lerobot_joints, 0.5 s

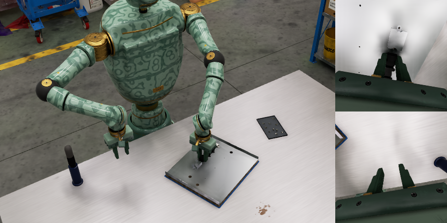R joints 88 67 -97 112 -126 92 20, 426 -334 141, -1 1 -100, -2 -100 -1, 36. L joints 86 -7 -122 45 -95 71 142, 543 -6 29, 0 0 -100, -94 -35 0, 22. Torso joints 327. Base. Camera 1608 -733 1380, -68 36 -64, 51 86 -5
{"right_j1.pos": 88.2, "right_j2.pos": 66.8, "right_j3.pos": -97.0, "right_j4.pos": 111.7, "right_j5.pos": -126.5, "right_j6.pos": 91.8, "right_j7.pos": 19.5, "right_grip.pos": 32, "left_j1.pos": 86.2, "left_j2.pos": -7.3, "left_j3.pos": -122.0, "left_j4.pos": 45.2, "left_j5.pos": -95.3, "left_j6.pos": 71.4, "left_j7.pos": 142.4, "left_grip.pos": 20, "t1.pos": 326.9, "forward.pos": 0.0, "left.pos": 0.0, "turn_left.pos": 0.0}

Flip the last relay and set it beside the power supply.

{"right_j1.pos": 88.2, "right_j2.pos": 66.8, "right_j3.pos": -97.0, "right_j4.pos": 111.8, "right_j5.pos": -126.5, "right_j6.pos": 91.8, "right_j7.pos": 19.6, "right_grip.pos": 32, "left_j1.pos": 90.4, "left_j2.pos": -4.2, "left_j3.pos": -121.3, "left_j4.pos": 52.5, "left_j5.pos": -95.3, "left_j6.pos": 72.1, "left_j7.pos": 145.1, "left_grip.pos": 33, "t1.pos": 326.9, "forward.pos": 0.0, "left.pos": 0.2, "turn_left.pos": 0.0}
